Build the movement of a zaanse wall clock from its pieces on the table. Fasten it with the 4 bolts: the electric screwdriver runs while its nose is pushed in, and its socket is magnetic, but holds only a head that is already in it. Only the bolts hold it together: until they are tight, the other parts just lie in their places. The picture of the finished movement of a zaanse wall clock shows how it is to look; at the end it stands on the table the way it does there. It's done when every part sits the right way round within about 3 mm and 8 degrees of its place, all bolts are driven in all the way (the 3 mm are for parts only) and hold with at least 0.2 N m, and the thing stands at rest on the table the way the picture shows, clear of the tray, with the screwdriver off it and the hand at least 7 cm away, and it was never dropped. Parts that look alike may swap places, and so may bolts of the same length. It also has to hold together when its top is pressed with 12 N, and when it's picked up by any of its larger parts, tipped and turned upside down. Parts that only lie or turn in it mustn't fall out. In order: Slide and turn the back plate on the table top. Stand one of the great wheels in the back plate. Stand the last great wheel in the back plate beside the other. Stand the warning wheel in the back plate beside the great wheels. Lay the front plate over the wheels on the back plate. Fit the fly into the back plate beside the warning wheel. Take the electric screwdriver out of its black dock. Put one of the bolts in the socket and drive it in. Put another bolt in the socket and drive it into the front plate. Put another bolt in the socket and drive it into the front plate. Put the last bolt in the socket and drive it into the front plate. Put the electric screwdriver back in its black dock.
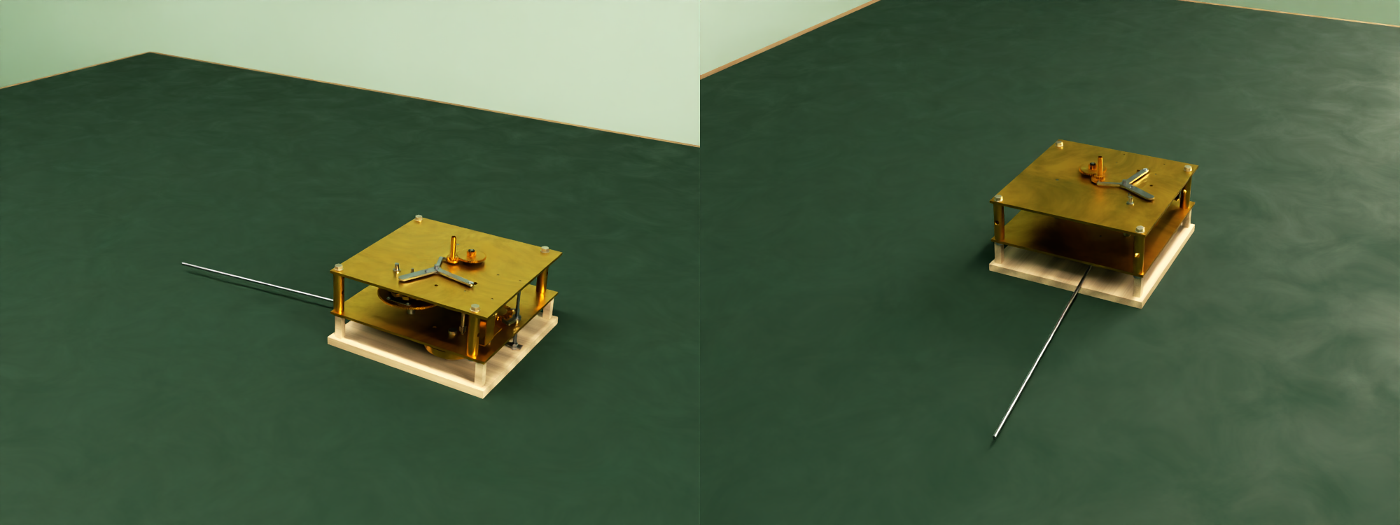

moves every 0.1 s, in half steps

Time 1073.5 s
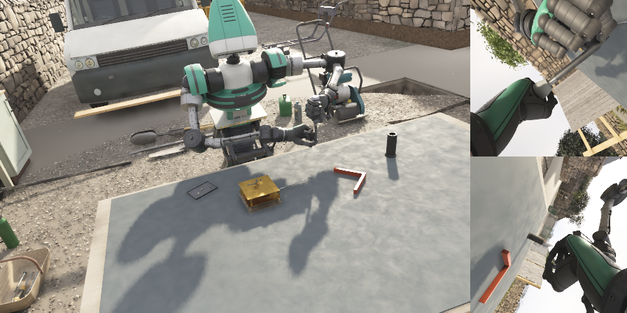C528 R563667567579526445557500582000t518540606i519553608m507543571r490541563l478540557e432660595 L565632552511502401599495511000t535435602i520462568m505463568r491468564l478469561e611614680

hold
Li501494488
L498500501
L498502501
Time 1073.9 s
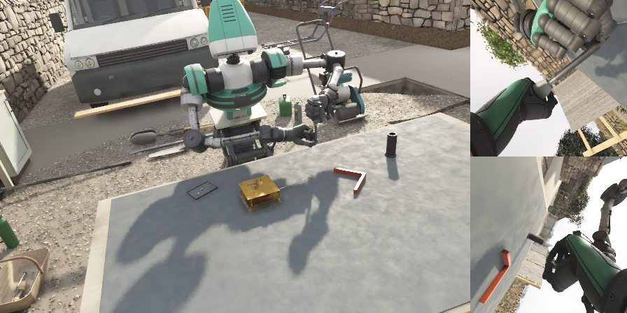C528 R563667567579526445557500582000t518540606i519553608m507543571r490541563l478540557e432660595 L565632552511502401599495511000t535435602i520462568m505463568r491468564l478469561e611614680

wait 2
Rt500501499
hold
L498494501
L498492500
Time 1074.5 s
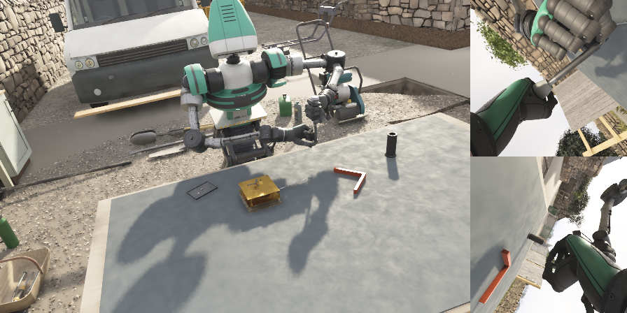C528 R563667567579526445557500582000t518540606i519553608m507543571r490541563l478540557e432660595 L564632552511502401599494511000t535435602i520462568m505463568r491468564l478469561e611614680

L500490500
L500490500
L500488500r500490490
L500490500
